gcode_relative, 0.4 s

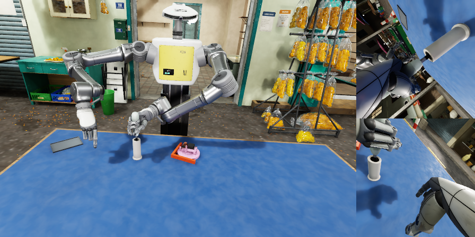R 605 -364 123, -12 -7 -99, 86 49 -14, 54, tips 11 3 134, 16 99 136, 7 47 80, -11 43 71. L 630 -159 182, 99 0 -15, 2 98 18, 0, tips 19 -52 133, 17 -66 134, 7 -40 78, -10 -36 72. Base. Camera 1391 39 628, -90 -1 -43, -3 100 5

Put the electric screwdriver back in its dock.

T1 G91 G1 X0.0 Y0.0 Z0.0 A0.0 B0.0 C0.0 S53.6
T2 G91 G1 X0.4 Y-0.5 Z-24.7 A-0.2 B0.1 C0.1 S0.5
